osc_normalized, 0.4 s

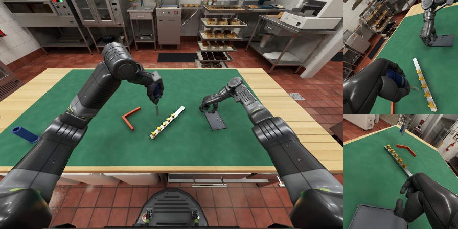R 572 -211 55, -18 13 -98, 10 99 11, 6, tips 17 30 106, 18 59 107, 7 43 73, -10 40 66, -21 39 59. L 494 70 252, -1 -1 -100, -87 50 0, 23, tips 22 -26 124, 24 -64 125, 5 -64 124, -10 -43 56, -22 -42 50. Base. Head 0 46. Camera 107 0 588, 65 0 -76, 0 -100 0

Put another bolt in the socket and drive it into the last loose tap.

[0.005, -0.409, -0.090, -0.097, -0.228, 0.265, 1.00, -0.003, 0.010, 0.017, -0.003, 0.046, 0.026, 0.000, 0.000, 0.014, 0.000, 0.000, 0.009, -0.002, 0.000, 0.000, 0.000, -0.002, 0.000, 0.000, 0.000, 0.000, 0.83, 0.000, 0.000, 0.000, 0.000, 0.000, 0.000, 0.000, 0.000, 0.000, 0.000, 0.000, 0.000, 0.000, 0.000, 0.000, 0.000, 0.000, 0.000, 0.000, 0.000]
